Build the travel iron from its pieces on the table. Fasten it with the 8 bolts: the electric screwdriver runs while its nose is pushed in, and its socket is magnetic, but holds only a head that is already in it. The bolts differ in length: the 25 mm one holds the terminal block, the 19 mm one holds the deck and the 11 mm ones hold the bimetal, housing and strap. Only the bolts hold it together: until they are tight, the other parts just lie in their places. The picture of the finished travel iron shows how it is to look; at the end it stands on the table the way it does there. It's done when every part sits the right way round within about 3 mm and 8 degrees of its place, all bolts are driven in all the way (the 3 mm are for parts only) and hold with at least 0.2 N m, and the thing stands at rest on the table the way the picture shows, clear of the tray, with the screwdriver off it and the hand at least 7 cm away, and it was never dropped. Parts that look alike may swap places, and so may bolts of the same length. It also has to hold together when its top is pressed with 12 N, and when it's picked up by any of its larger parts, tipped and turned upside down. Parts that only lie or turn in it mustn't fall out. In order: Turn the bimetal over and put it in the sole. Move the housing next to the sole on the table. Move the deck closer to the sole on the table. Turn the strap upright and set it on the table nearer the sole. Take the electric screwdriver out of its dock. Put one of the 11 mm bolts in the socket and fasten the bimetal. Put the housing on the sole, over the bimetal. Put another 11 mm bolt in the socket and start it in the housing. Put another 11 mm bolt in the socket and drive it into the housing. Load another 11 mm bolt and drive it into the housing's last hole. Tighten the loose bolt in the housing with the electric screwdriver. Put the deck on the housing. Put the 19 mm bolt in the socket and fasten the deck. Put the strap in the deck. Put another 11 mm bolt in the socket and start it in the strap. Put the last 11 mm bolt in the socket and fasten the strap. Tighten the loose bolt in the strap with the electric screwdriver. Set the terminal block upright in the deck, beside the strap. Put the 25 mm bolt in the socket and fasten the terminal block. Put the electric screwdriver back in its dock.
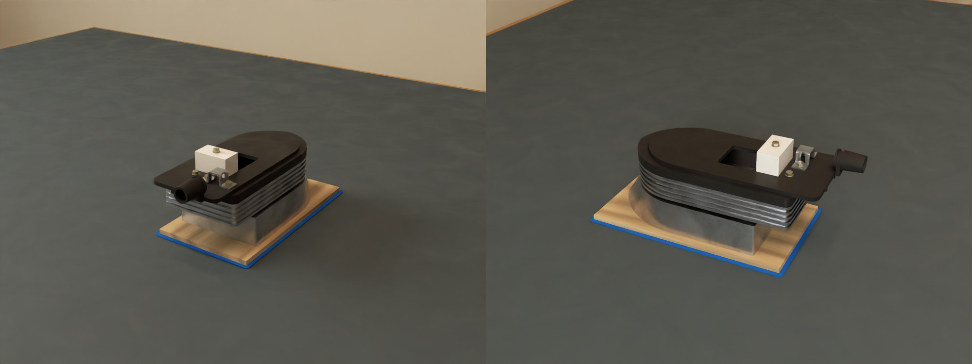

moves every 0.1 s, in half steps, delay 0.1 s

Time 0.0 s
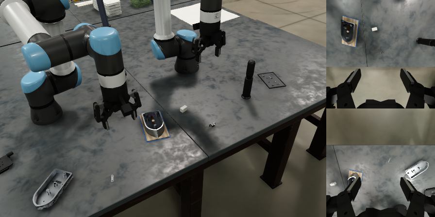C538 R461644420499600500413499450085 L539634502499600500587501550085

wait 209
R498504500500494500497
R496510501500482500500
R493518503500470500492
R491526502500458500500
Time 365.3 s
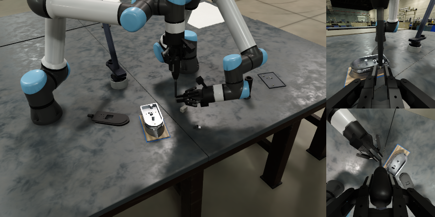C538 R506645508498600499429498430035 L509687508402518508508501600016

hold
hold
R500494502 L504500501
R498480502 L523498499
R490468500 L542496497
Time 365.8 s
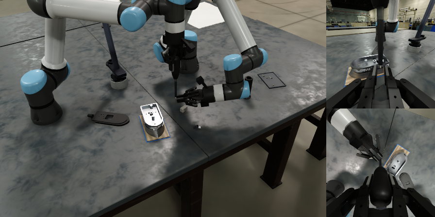C538 R506644508498600499429498430035 L510687508402518508508501600016

R470480495 L554492496499500494500
R448498495 L558490497499500485500
R424510493 L553490502499502469500
R408516492 L546490506496502454500
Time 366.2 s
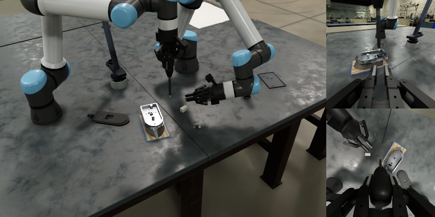C538 R498642507499600500429499430035 L522685507404526507508500600016

R404520489 L543486508494500443500
R410522488 L543486510495500439500
R420526490 L541486507494500437500
R438532492 L539490507495500439500
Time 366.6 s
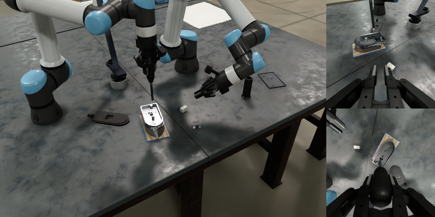C538 R478647505499600500429499430035 L532682509422562506508500600016

R464540496 L541486509495500439500
R486544499 L543484510494500437500
R496542499 L541484507494500437500
R500532500 L541484507495500439500
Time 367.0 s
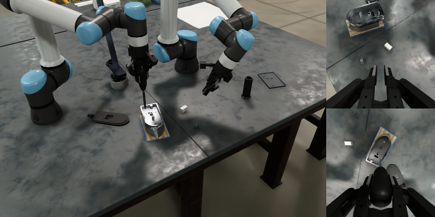C538 R471656504498600500429498430035 L541679511456590503509501600016

R502516500 L538484506496500446500
L529484507496500454500
L521488507496500464500
L513494505497500475500
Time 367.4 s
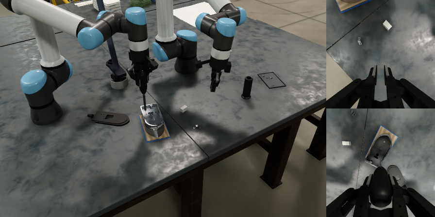C538 R471659504498600499429498430035 L549676513491600500508500600016

L508498502
hold
L500500500500502498500
hold
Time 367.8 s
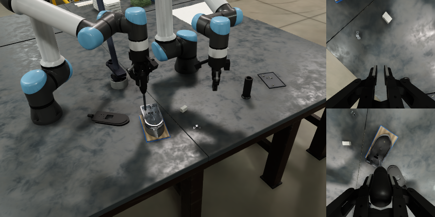C538 R471659504498600499429498430035 L550675513499600500509500600016

hold
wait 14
R500500500
R500504500
R500508500
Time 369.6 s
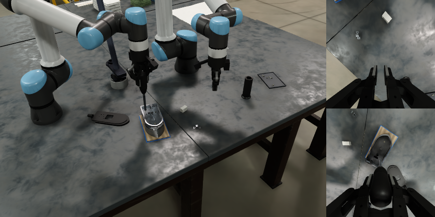C538 R471660504498600499429498430035 L550675513500600500509500600016

R502508500
R502508502
R502510502
R500508502
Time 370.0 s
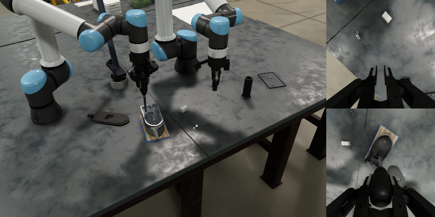C538 R471662504498600499429498430035 L550675513500600500509500600016

R500506502
R500506500
R500506500
R500506500
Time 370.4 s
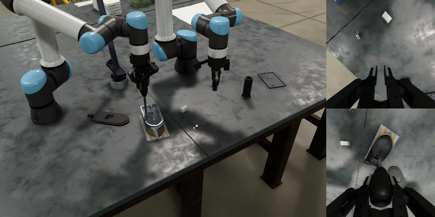C538 R471664505498600499429498430035 L550675513500600500509500600016

R500506500
R500506500
R500498500
hold
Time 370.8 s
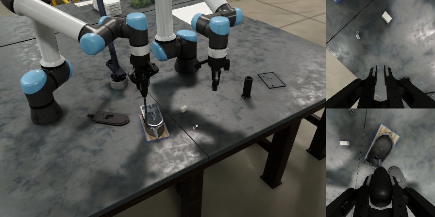C538 R471665505498600499429498430035 L550675513500600500509500600016

hold
hold
hold
hold
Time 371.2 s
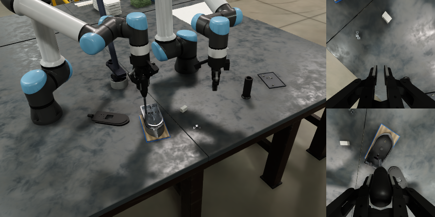C538 R471665505498600499429498430035 L550675513500600500509500600016

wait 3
R500500500
R500504500
R500508500
R498510500
hold
hold
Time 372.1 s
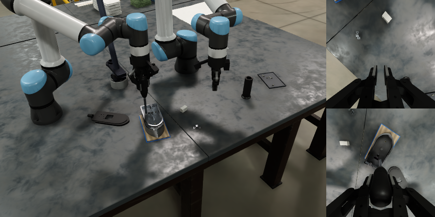C538 R471665505499600499429499430035 L550675513500600500509500600016

R500508500
hold
hold
R498510502
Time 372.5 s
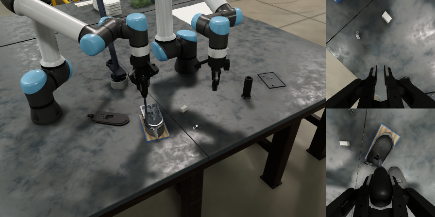C538 R471665505499600500429499430035 L550675513500600500509500600016

hold
hold
hold
R498510500
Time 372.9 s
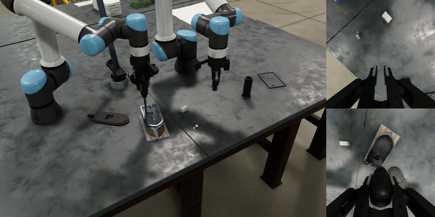C538 R471666505499600499429499430035 L550675513500600500509500600016

hold
hold
hold
hold
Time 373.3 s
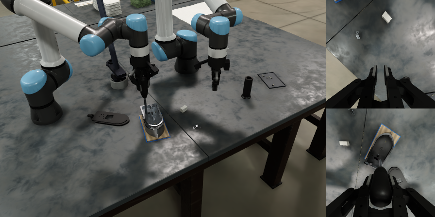C538 R471666505499600499429499430035 L550675513500600500509500600016

hold
hold
hold
hold
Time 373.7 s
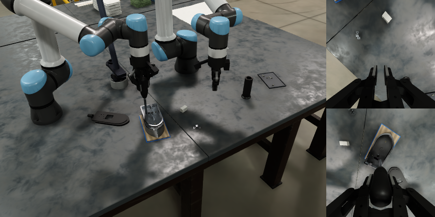C538 R471666505499600499429499430035 L550675513500600500509500600016

R500510500
hold
hold
R498510502
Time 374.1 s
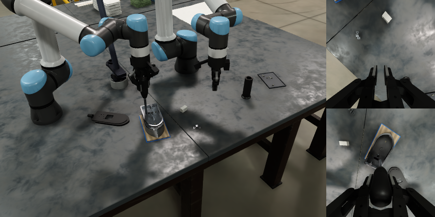C538 R471666505498600500429499430035 L550675513500600500509500600016

hold
hold
R498510500
hold
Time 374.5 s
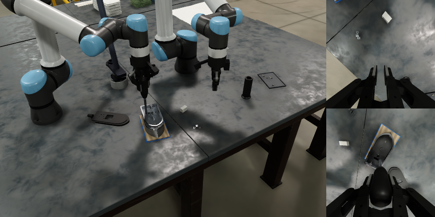C538 R471666505499600499429499430035 L550675513500600500509500600016

R498510500
hold
hold
hold
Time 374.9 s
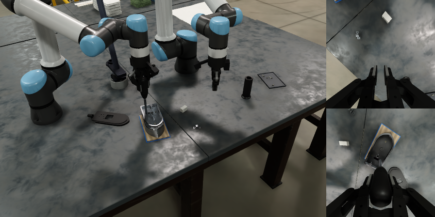C538 R471666505499600500429499430035 L550675513500600500509500600016

R498512502
hold
R498510500
hold
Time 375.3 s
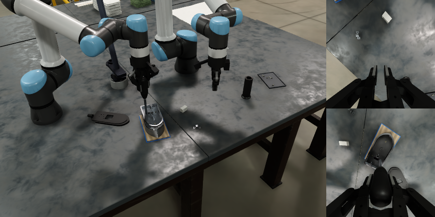C538 R471667505499600499429499430035 L550675513500600500509500600016

hold
R498510502
hold
hold
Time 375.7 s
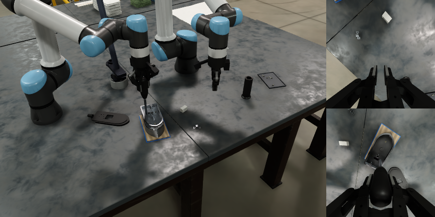C538 R471667505499600499429499430035 L550675513500600500509500600016

R498512500
hold
hold
R498510500
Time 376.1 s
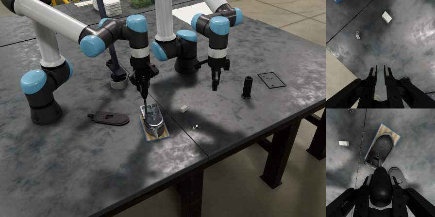C538 R471667505499600500429499430035 L550675513500600500509500600016

hold
hold
hold
hold
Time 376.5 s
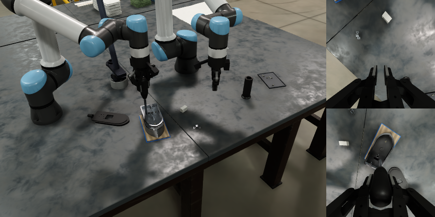C538 R471667504499600500429499430035 L550675513500600500509500600016

R498512502
hold
hold
R498510500
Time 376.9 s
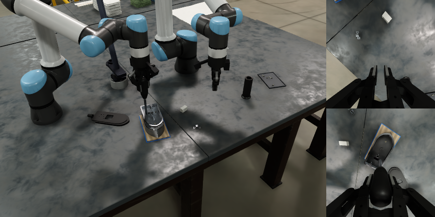C538 R471667505499600499429499430035 L550675513500600500509500600016

hold
hold
hold
hold
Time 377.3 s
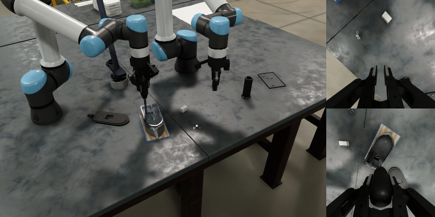C538 R471667505499600500429499430035 L550675513500600500509500600016

hold
hold
hold
hold
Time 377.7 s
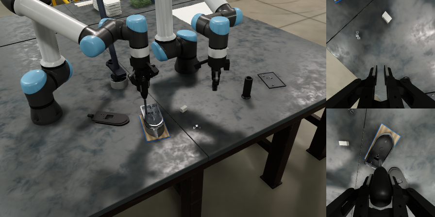C538 R471667505499600500429499430035 L550675513500600500509500600016

hold
hold
hold
hold
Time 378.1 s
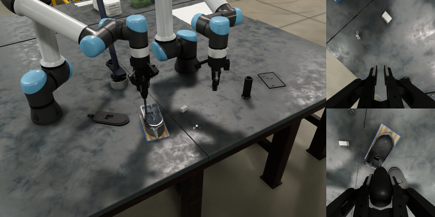C538 R471667505499600500429499430035 L550675513500600500509500600016

R500508500
R500498502
R498486502
R498478502
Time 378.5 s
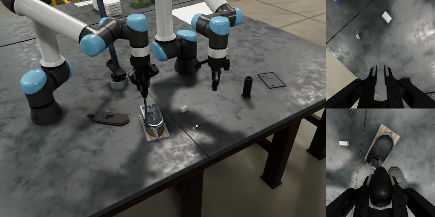C538 R471666505499600499429498430035 L550675513500600500509500600016

R500468498
R508462492
R513468478
R521482462
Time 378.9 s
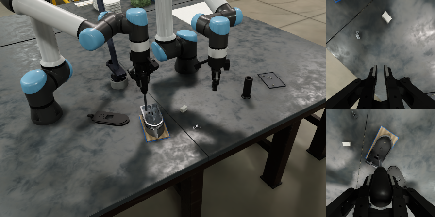C538 R472659503498600499429498430035 L550675513500600500509500600016

R528496449
R533502446
R532500448
R527500455
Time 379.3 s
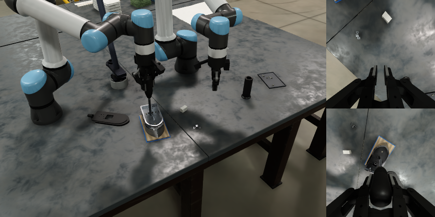C538 R479658491498600500429498430035 L550675513500600500509500600016

R520502464
R513504480
R504508491
R501510496
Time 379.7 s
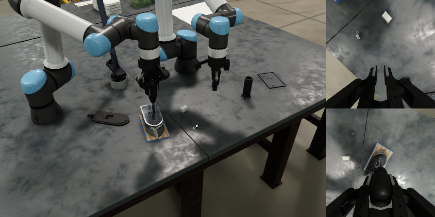C538 R482660486498600500429498430035 L550675513500600500509500600016

R500512498
R500512500
R500512502
hold
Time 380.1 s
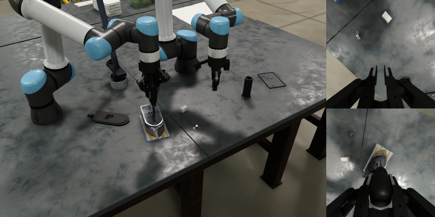C538 R482662486498600499429498430035 L550675513500600500509500600016

R500500500
hold
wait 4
R500500500
R500502500
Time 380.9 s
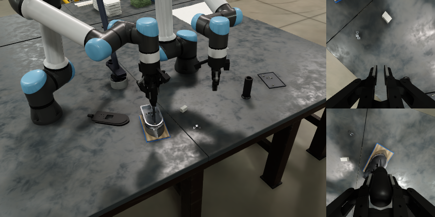C538 R482663486498600499429498430035 L550675513500600500509500600016

R500504500
R500506500
R500506500
R500504500
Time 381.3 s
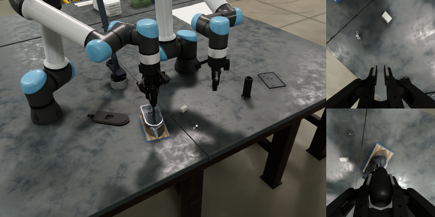C538 R482664486498600500429498430035 L550675513500600500509500600016

R500498500
R500496500
hold
hold
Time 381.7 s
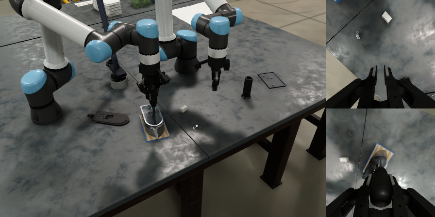C538 R482664486498600499429498430035 L550675513500600500509500600016

hold
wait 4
R500502500
R500508500
R500510500
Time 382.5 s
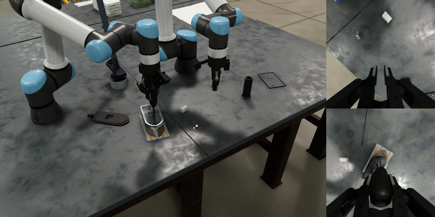C538 R482665486498600499429498430035 L550675513500600500509500600016

R500512500
hold
hold
R500508500
